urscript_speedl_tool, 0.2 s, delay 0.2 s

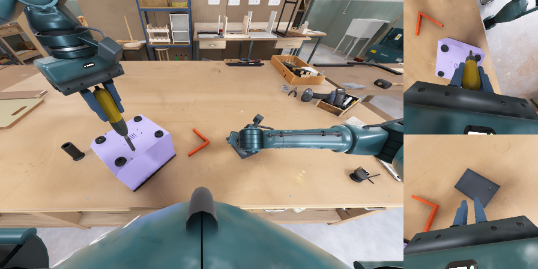R 168 439 375, 16 77 61, 95 5 -31, 16. L -214 190 259, 0 100 0, -56 0 -83, 29. Base. Head 0 46. Camera 545, 0 72 69, 100 0 0

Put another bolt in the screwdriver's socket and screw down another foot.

speedl(in_tool([0.027, 0.083, 0.114, -0.16, -1.04, 0.27]), a=5) # right
rq_move(218) # right
speedl(in_tool([-0.058, 0.059, 0.016, 0.00, 0.00, 0.00]), a=5) # left
rq_move(255) # left
set_base([0.000, 0.000, 0.00])
set_head([0.00, 0.00])
